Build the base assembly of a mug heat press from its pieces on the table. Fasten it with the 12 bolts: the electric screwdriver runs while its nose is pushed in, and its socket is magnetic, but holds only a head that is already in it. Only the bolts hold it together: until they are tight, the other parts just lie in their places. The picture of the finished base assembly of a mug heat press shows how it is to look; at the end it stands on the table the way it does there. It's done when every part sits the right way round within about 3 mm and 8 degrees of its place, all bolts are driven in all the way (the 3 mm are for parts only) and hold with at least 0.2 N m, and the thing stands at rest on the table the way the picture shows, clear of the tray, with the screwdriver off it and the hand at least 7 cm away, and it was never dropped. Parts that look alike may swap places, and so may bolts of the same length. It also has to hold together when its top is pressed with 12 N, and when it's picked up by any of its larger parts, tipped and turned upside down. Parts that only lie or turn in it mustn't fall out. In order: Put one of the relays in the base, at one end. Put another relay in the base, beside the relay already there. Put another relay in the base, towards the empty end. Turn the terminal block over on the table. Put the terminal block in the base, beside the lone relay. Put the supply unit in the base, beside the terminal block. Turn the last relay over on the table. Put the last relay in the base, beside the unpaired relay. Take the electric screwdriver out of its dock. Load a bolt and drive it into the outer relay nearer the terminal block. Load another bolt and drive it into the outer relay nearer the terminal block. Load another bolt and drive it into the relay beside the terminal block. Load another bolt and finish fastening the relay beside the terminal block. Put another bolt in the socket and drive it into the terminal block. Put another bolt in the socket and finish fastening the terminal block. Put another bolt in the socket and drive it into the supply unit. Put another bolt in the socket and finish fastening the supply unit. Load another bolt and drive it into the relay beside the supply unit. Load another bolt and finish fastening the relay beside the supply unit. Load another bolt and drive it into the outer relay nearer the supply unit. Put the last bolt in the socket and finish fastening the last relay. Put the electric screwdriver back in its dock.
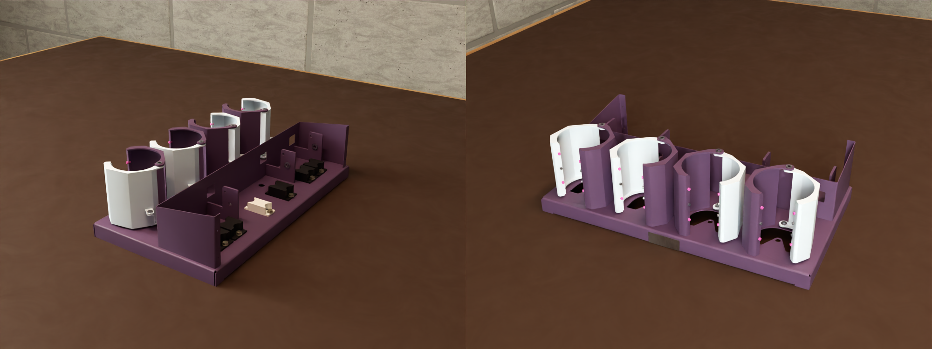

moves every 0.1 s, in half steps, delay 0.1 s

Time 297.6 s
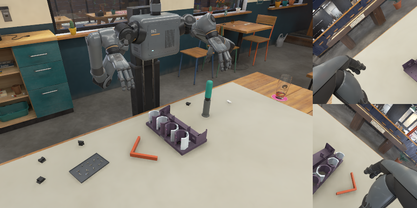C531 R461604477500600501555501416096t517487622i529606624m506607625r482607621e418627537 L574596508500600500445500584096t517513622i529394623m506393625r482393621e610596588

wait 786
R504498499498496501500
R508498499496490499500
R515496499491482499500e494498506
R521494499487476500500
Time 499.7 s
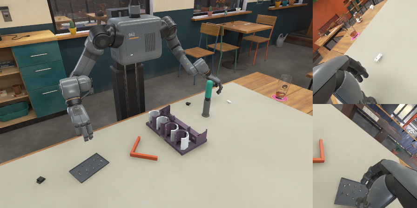C531 R416647429500600501541500409031t517523624i526571624m506571625r487540567e384627531 L596669572500600499400500493046t517485623i526422625m506422625r487460567e533611653

R413510439499542503500
R413512439499540503500
R415518439498540501500
R417526438500540500500
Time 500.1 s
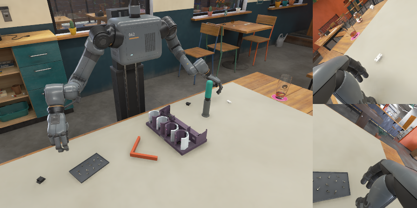C531 R399649417500600500515500401031t517523624i526571624m506571625r487540567e385627525 L596669572500600499400500493046t517485623i526422625m506422625r487460567e533611653

R420536441500542500500
R431550448499542503500
R445560458499538503500
R462564469499534503500
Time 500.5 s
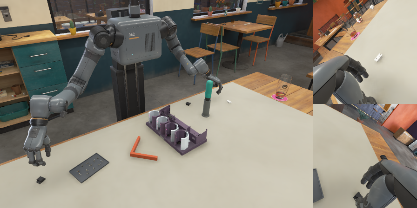C531 R381657405501600501483501401031t517523624i526571624m506571625r487540567e388626516 L596669572500600499400500493046t517485623i526422625m506422625r487460567e533611653

R476560481499528503500
R490546489499520503500
R498530494498512501500
hold
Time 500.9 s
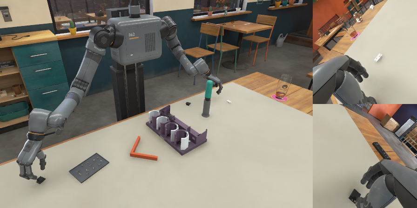C531 R375669400501600501463501407031t517523624i526571624m506571625r487540567e393628511 L596669572500600499400500493046t517485623i526422625m506422625r487460567e533611653

hold
hold
hold
hold
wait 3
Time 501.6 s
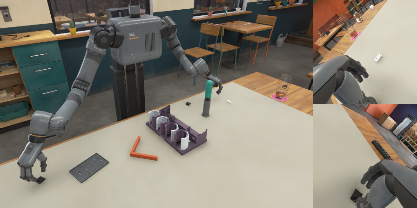C531 R375671400501600500461500408031t517523624i526571624m506571625r487540567e394628511 L596669572500600499400500493046t517485623i526422625m506422625r487460567e533611653

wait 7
R500504500
R500512500
R500522500
R500528500
R500528500
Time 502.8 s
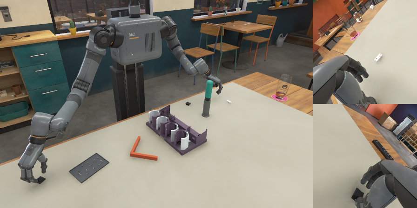C531 R375673400501600500461501408031t517523624i526571624m506571625r487540567e395628511 L596669572500600499400500493046t517485623i526422625m506422625r487460567e533611653

R500524500501502502500
R500514500
R501508502
R501508502
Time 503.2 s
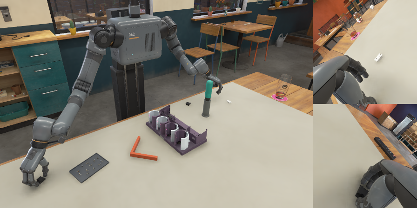C531 R375678400500600501460500408032t517523623i526571624m506571625r487540567e396629511 L596669572500600499400500493046t517485623i526422625m506422625r487460567e533611653

hold
Rt500503500i500498500m500497500
Rt500504500i500496500m500496500
Rt500505500m500495500
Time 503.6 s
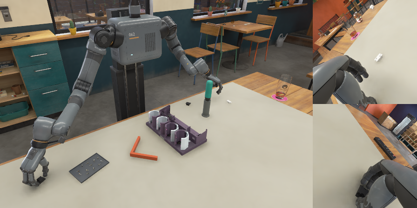C531 R375678400500600500460500408030t516523623i526570624m506569625r487540567e396629511 L596669573500600499400500493046t517485623i526422625m506422625r487460567e533611653

Ri500496500m500496500
Rt501505500i500496500m500495500 L499498498
Rt501505500i500496500
Rt501506500i500497500m500498500
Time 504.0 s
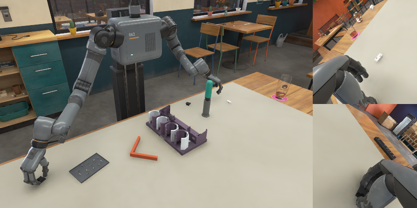C531 R375678400500600501460501408023t516525624i525565624m506564625r487540567e396629511 L596669573500600499400500493046t517485623i526422625m506422625r487460567e533611653

Rt501504499i500499500m500499499
Rt501509498i500498500m500497499r500500498
Rt501513497i500496499m500495498r500500497
Rt501514497i500496499r500500497
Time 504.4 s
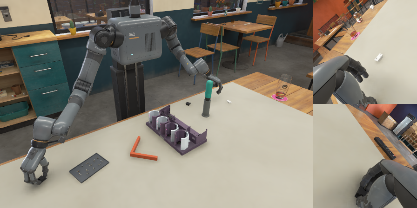C531 R375678400500600501460501408020t516526624i525563624m506561624r487540566e396629511 L596669573500600499400500493046t517485623i526422625m506422625r487460567e533611653

Rm500496499r500500497
Rm500495499r500500497
Rr500500497
Ri500498499r500500497
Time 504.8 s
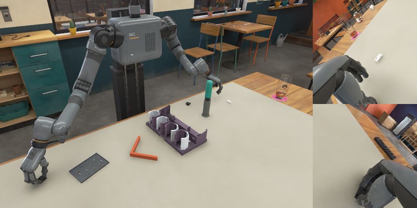C531 R375678400500600501460501408014t516530623i525560624m506561624r487540562e396629511 L596669573500600499400500493046t517485623i526422625m506422625r487460567e533611653

Rr500500497
hold
Rr500501498
hold
Rr500501499
